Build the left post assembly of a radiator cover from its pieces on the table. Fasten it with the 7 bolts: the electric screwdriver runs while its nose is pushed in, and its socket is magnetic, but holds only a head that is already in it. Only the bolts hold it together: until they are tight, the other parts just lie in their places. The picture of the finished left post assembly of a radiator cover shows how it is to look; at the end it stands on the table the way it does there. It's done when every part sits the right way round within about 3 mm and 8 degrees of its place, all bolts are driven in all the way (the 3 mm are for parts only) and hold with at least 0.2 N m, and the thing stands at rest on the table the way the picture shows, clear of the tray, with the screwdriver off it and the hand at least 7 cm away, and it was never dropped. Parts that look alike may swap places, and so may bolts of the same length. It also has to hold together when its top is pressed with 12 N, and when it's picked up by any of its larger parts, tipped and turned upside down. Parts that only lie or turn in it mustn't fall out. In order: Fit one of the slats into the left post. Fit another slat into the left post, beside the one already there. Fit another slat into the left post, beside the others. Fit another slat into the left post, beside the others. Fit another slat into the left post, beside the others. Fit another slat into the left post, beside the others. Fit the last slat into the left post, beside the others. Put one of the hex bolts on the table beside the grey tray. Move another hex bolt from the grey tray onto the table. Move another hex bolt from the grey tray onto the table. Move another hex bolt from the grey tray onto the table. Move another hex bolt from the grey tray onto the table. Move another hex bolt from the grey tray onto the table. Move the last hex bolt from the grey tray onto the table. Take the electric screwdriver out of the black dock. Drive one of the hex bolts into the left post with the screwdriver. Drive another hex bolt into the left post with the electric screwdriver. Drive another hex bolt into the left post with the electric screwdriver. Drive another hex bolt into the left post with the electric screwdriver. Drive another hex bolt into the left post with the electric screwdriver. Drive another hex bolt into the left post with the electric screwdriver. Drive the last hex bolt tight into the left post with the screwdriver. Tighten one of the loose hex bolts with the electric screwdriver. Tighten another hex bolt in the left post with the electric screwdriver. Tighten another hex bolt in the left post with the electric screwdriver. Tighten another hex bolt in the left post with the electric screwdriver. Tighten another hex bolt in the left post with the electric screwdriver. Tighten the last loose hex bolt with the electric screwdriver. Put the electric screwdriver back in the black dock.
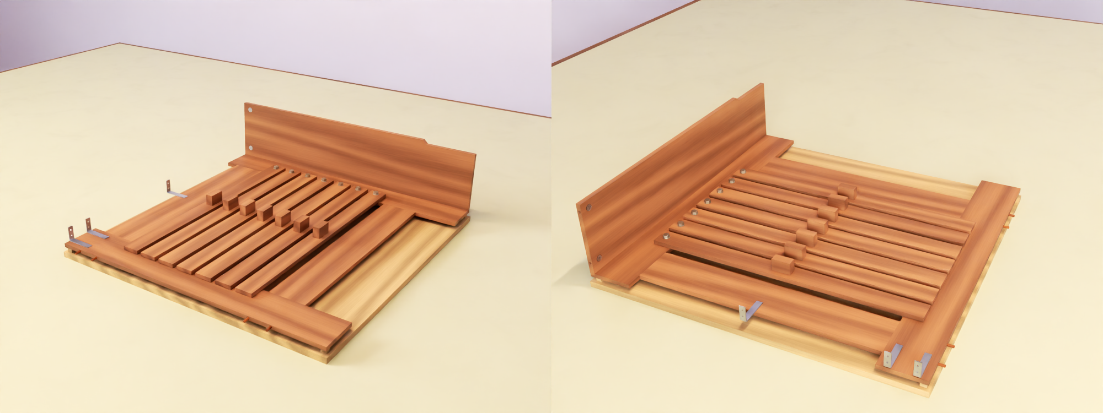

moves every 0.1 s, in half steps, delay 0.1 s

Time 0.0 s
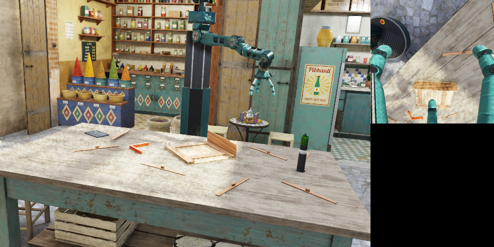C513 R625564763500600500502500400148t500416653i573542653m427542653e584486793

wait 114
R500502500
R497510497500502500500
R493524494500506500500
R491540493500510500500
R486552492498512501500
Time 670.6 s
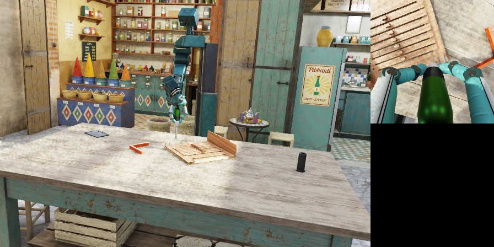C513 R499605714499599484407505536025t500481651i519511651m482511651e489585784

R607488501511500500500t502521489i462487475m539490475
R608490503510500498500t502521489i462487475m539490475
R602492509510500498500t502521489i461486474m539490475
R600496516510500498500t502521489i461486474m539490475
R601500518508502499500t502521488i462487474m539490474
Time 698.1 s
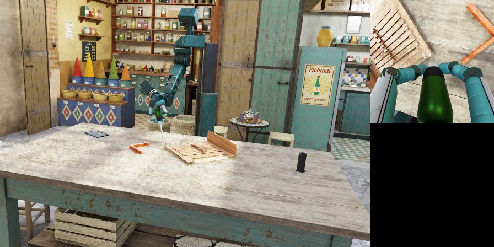C513 R461609722522594472425534556025t500481651i519511651m482511651e468590798

R406514539478510499500t501521489i461488474m539489474
R409514547479510501500t501521489i461488474m539489474
R411514554480510503500t501521489i461488474m539489474
R414512562480510503500t501521489i461488474m539489474
R418512567479510506500t501521489i461488474m539489474
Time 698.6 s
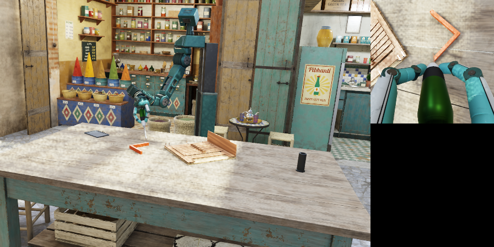C513 R437613734518586452430545555025t500481651i519511651m482511651e461594812

R422514565479512508500t501521489i461488474m539489474
R426518566482514509500t501521489i461488474m539489474
R426520572482516509500t501521489i461488474m539489474
R430522577480518510500t501521489i461488474m539489475
R436524581480522510500t501521489i461488474m539489475
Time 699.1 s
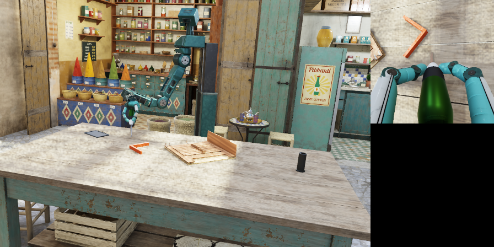C513 R418617750506577436433550555025t500481651i519511651m482511651e460597823

R443524583481524511500t501521488i461488473m539489474
R446520586481526511500t501521488i461488473m539489474
R445518588481530511500t501521489i461488474m539489474
R445520588480532510500t501521489i461488474m539489474
R450524589480534510500t501521489i461488474m539489474
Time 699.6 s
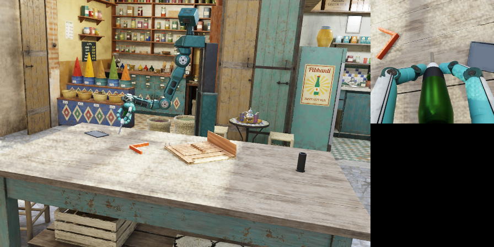C513 R400624775478561424444556561025t500481651i519511651m482511651e468602838

R457524593481538511500t501521489i461488473m539489474
R466526593483540511500t501521489i461488473m539489474
R477526587486538507500t501521489i461488474m539489474
R482524579488534507500t501521489i461488474m539489474
R485522563491530505500t501521489i461488473m539489474
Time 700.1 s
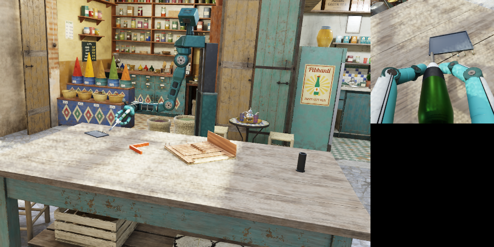C513 R391630798450547427459562567025t500481651i519511651m482511651e476604843

R488522547495524504500t501521489i461488473m539489474
R493522528497514503500t501521489i461488473m539489474
R496520512499508503500t501521489i461488474m539489474
R497512503t501521489i461488474m539489474
Rt501521489i461488473m539489474
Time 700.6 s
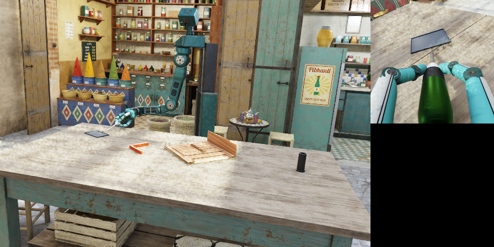C513 R388635807438542434468564570025t500481651i519511651m482511651e480605844

Rt501521489i460488473m539489474
Rt501521489i461488473m539489474
Rt501521489i461488474m539489474
Rt501521489i461488474m539489474
Rt501521489i461488473m539489474
Rt501521489i460488473m539489474
Rt501521489i461488473m539489474
Rt501521489i461488474m539489474
Rt501521489i461488474m539489474
Rt501521489i461488473m539489474
Rt501521489i460488473m539489474
Rt501521489i461488473m539489474
Rt501521489i461488474m539489474
Rt501521489i461488474m539489474
Rt501521489i461488473m539489474
Rt501521489i460488473m539489474
Rt501521489i461488473m539489474
Rt501521489i461488474m539489474
Rt501521489i461488474m539489474
Rt501521489i460488473m539489474
Rt501521489i460488473m539489474
Rt501521489i461488474m539489474
Rt501521489i461488474m539489474
Rt501521489i461488474m539489474
Rt501521489i460488473m539489474
Rt501521489i460488473m539489474
Rt501521489i461488474m539489474
Rt501521489i461488474m539489474
Rt501521489i461488474m539489474
Rt501521489i460488473m539489474
Rt501521489i460488473m539489474
R499500496t501521489i461488474m539489474
R495502493499500498500t501521489i461488474m540489474
R492502490t501521489i461488474m540489474
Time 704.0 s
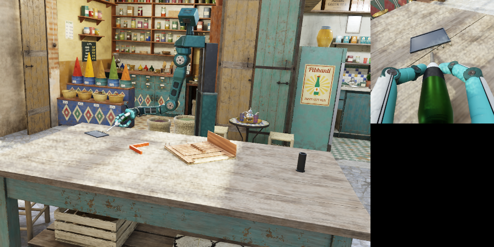C513 R387636806438542434468564570025t500481651i519511651m482511651e479605844

R492500490t501521489i460488473m540489474
R493502492t501521489i460488473m539489474
R493502494t501521489i461488474m539489474
Rt501521489i461488474m539489474
R499500498t501520489i461488473m540489473
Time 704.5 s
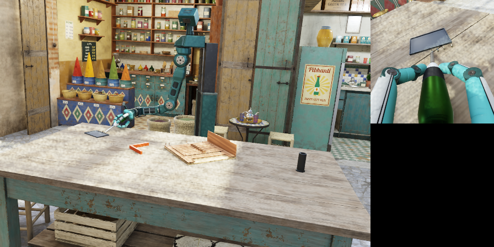C513 R385637804438542434468564570025t500481651i519511651m482511651e478605844

R497500499t501520489i460488473m540489474
R497498499t501521489i460488473m539489474
R497496499t501521489i461488474m539489474
R497496497502500499500t501520489i461488474m539489474
R497498497t501520489i460488473m539489473
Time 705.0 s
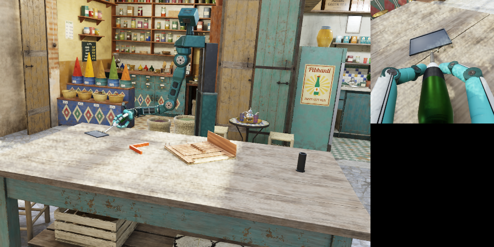C513 R385637804438542434469564570025t500481651i519511651m482511651e477605844

R497500497t501520489i460488473m540489473
R497500497t501521489i460488473m539489474
R497498497497500499500t501520489i461488474m539489474
R499496498493504494500t501520489i461488474m539489474
R501496497490508489500t501520489i460488473m540489473
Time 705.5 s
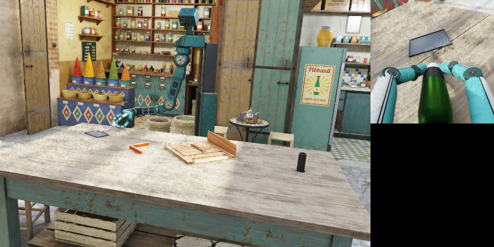C513 R383637803439542434469565570025t500481651i519511651m482511651e476604844

R502496499489508487500t501520489i460488473m540489473
R500496500493504492500t501520489i461488474m539489474
R498496501504496505500t501520489i461488474m539489474
R498496501514490516500t501520489i460488473m539489474
R498498501521486522500t501520489i460488473m540489474
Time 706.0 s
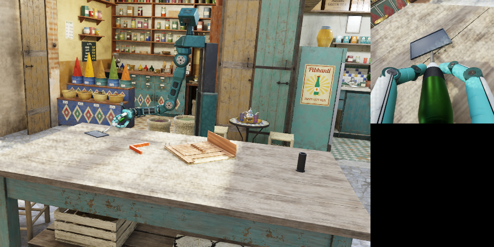C513 R383636802439543433475570567025t500481651i519511651m482511651e477605844

R500498500521486522500t501520489i460488473m539489473
R502498499510494511500t501520489i461488474m539489474
R502498499499500498500t501520489i461488473m539489474
R502498499492506490500t501520489i460488473m539489474
R498496501489508487500t501520489i460488473m539489474
